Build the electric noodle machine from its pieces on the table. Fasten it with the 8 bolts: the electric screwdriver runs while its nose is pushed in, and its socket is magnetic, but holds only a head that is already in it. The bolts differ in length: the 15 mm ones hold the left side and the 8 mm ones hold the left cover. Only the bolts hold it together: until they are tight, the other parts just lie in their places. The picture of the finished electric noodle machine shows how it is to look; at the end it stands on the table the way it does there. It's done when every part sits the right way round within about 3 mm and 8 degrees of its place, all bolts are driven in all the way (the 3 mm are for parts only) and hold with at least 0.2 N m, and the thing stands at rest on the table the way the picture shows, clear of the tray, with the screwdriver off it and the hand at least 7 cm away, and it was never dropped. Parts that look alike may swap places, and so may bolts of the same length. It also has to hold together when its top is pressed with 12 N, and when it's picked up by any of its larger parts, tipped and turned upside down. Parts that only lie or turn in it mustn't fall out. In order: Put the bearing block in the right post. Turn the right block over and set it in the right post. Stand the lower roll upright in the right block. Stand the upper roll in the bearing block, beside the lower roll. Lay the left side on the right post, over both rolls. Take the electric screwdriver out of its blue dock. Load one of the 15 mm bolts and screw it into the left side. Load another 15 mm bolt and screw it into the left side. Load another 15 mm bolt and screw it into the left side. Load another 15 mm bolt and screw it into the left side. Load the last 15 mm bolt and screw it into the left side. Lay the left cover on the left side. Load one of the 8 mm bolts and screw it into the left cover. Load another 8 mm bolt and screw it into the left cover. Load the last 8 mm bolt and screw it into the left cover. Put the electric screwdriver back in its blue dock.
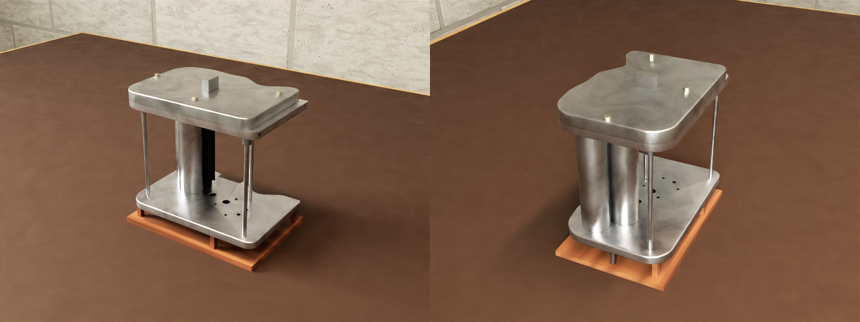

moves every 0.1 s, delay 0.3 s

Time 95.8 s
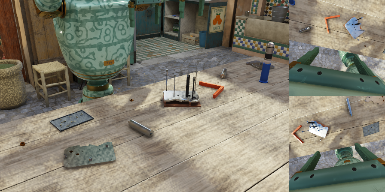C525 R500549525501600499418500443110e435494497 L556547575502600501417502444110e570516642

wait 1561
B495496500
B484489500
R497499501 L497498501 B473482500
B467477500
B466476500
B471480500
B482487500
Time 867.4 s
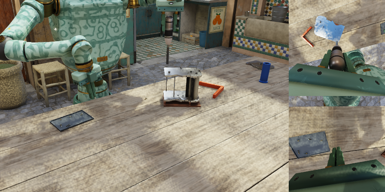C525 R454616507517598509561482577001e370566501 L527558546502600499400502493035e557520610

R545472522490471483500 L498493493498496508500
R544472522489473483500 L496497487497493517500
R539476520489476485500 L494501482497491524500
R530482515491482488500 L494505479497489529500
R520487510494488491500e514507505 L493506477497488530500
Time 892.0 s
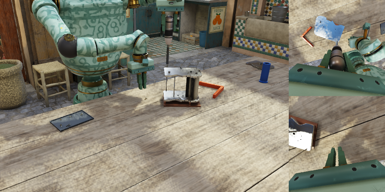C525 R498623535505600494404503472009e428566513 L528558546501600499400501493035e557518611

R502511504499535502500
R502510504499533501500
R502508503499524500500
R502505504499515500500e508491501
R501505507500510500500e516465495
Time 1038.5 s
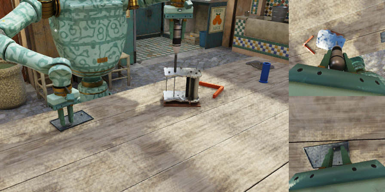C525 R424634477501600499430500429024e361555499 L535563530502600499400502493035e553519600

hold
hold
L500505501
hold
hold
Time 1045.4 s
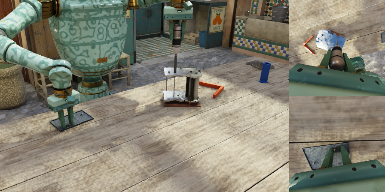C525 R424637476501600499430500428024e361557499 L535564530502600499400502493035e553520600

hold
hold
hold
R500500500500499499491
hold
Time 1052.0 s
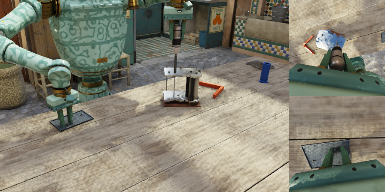C525 R423637479501600499431500428024e359556499 L535564530502600499400502493035e553520600

R500497499499521501485
R500499498499528501500
R500500498498531501500
R499500499498533500500
R499500499498533500500
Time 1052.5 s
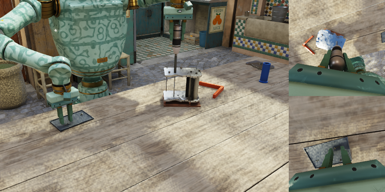C525 R422634479500600498416499445009e359555499 L535564530502600499400502493035e553520600

R499500498498533500500
R500500498497533500500
R500500499497533500500
R500500499497533500500
R499500499497532500500
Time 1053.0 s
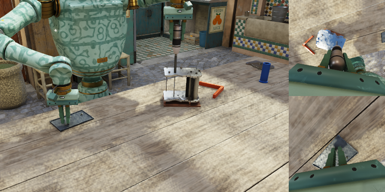C525 R422634479497600495400497503009e360555499 L535564530502600499400502493035e553520600

R499500498498529500500
R500500499498523499500
R500500499498516499500
R500500499499509500500
R500500499499506500500
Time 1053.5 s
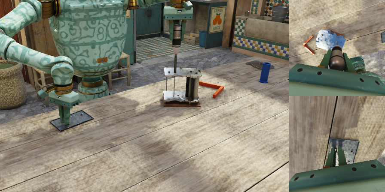C525 R422634479493600493417499556009e361555498 L535564530502600499400502493035e553520600

R500500500500504500500
R500500500500502500500
hold
hold
hold
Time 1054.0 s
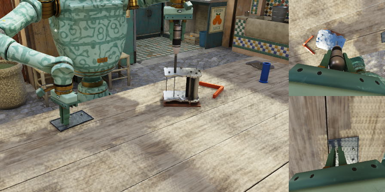C525 R422634479493599492427500568009e361555498 L535564530502600499400502493035e553520600

hold
hold
hold
hold
hold
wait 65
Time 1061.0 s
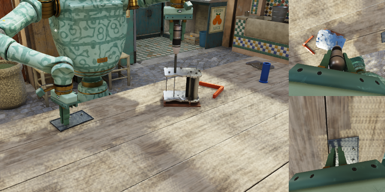C525 R422634478493599492427500568009e361555498 L535564530502600499400502493035e553520600

hold
hold
hold
hold
hold
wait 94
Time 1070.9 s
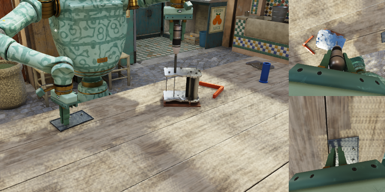C525 R422634478493599492427500568009e361555498 L535564530502600499400502493035e553520600

hold
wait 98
R499500501500501500500
R499502501500502500500
R499504500500502500500
R500504500
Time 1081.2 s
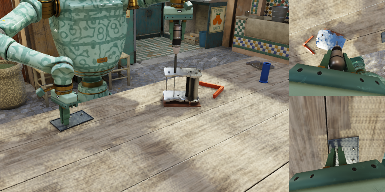C525 R422635479493599492428500569009e361555498 L535564530502600499400502493035e553520600

R500504500500501500500
R500504501
hold
hold
hold
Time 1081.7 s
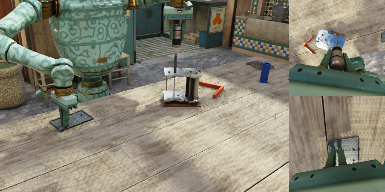C525 R422637479493599492429500570009e361556499 L535564530502600499400502493035e553520600

R500500500500500500491
hold
hold
hold
hold
hold
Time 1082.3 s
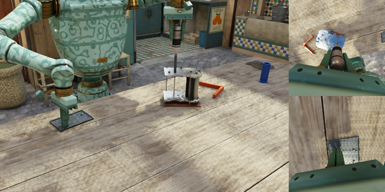C525 R422637479493599492429500570001e361556499 L535564530502600499400502493035e553520600

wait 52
R500499500
R500493500
R501486501
R507480505502499499500
R516478511505499497500
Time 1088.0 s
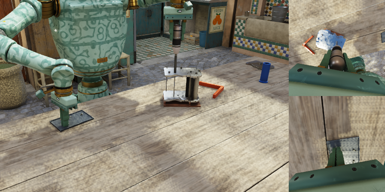C525 R422636479493599492429500570001e361556499 L535564530502600499400502493035e553520600

R525477517508498495500
R533477521511498493500
R539477527513497492500
R544477530513496491500
R546476531514496490500
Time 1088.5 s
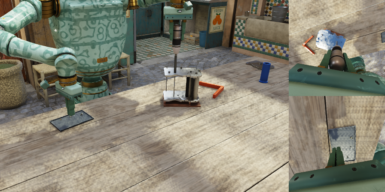C525 R434623487502600505427498568001e364552497 L535564530502600499400502493035e553520600

R547474530514497489500 L500504501
R547475530514497489500 L500499501
R546477530514497489500 L499493502
R546476530514497489500 L493489504498504502500
R545475530513497489500 L486486507494508504500
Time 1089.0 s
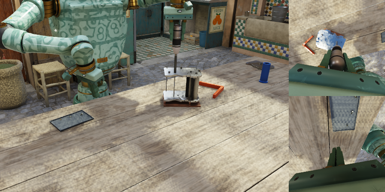C525 R459610503519594530422496562001e376553494 L535563530502600499400502493035e553519600

R544474531512497489500 L473485511488514508500
R542476530512498489500 L466490514484519508500
R535481524510498491500 L462492516480523507500
R524487516507499493500 L460493517478524506500
R515492511504500495500 L463493516480521505500
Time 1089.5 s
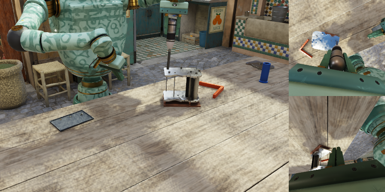C525 R483597518533579551418497557001e392555494 L523557535490598480402493517035e557522608

R509496507502500497500 L468494513483517503500
R506498504 L476497508486513502500
R504499502501500499500 L482499505489509502500
R502499501 L488501503493506501500
L491502500
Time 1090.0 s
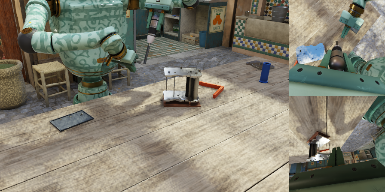C525 R489594522537574556417499556001e397557496 L508555541475587458412498548035e561533619

L495503499499501500500
L497503498
hold
R499499501
L500499501
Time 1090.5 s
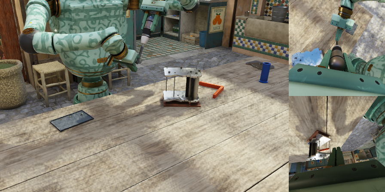C525 R490594522538573556417499556001e398557496 L504557541472584454415500552035e561537620

L500499501499500500500
hold
hold
hold
hold
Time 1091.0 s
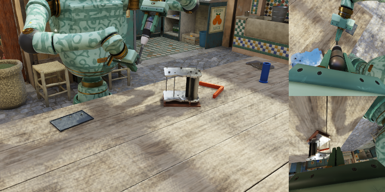C525 R490594522538573556417499556001e397557496 L504557541472584453415500552035e561537620

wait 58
R500499501
R501498503
R501498504
R501497504
R501497503
R501497502
R501498502
R501499502
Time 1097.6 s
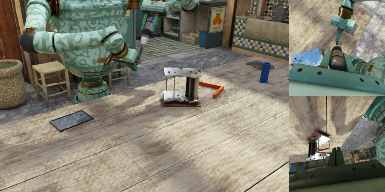C525 R490593524538574556417500556001e398557496 L504557541472584453415500552035e561537620

R500499502
hold
R499498501
R499498501
R499498501
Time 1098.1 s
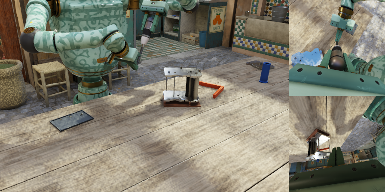C525 R491592524538574556417500556001e398557496 L504557541472584454415500552035e561537620

R500498500
hold
R500500500
R500500501
R500500501
R500500501
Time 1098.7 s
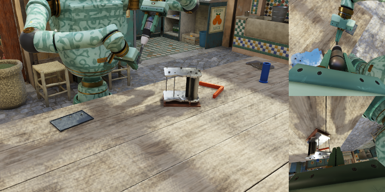C525 R491592524538573556417499556001e398556496 L504557541472584453415501552035e561537620

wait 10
R499500500
hold
hold
hold
hold
hold
hold
hold
R500500501500500500514
R500500501500500500512
hold
hold
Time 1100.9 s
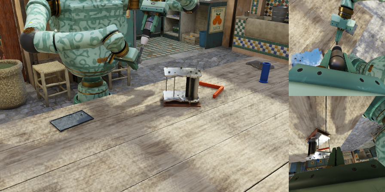C525 R491592524538573557417499556010e398557496 L504557541472584453415501552035e561537620

R498497498 L500497502
R495494493 L502493503
R493492490 L510490501503498500500
R493492490 L521492496507494500500
R494494492 L533495490511490499500
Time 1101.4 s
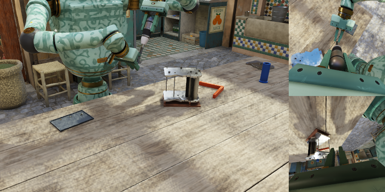C525 R490592523538573557417499556013e398556495 L504557541472584453415500552035e562536620

R496496495 L542496484515486498500
R497497497 L547496482516484497500
L549496481516483496500
L550497481516482495500
L550498480515482494500
